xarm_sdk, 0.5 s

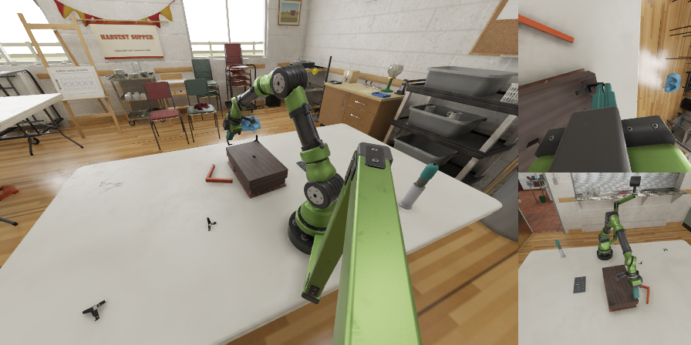R 499 -278 159, 45 -22 -87, 67 -56 49, 3. Camera 16 421 561, 33 -73 -60, -91 -41 0
arm.set_servo_cartesian([499.5, -277.7, 158.7, 150.4, -5.8, 53.6])
arm.set_gripper_position(23)

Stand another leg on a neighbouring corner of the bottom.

arm.set_servo_cartesian([499.0, -277.2, 155.9, 137.5, -4.6, 53.7])
arm.set_gripper_position(0)
